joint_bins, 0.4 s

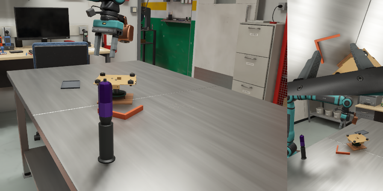R joints -20 4 92 -2 97 -8, 612 199 236, -21 -11 -97, -47 88 0, 64. Base. Camera 198 -794 398, 49 82 -29, 86 -51 2

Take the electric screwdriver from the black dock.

154 105 146 125 120 93 148 128 128 128
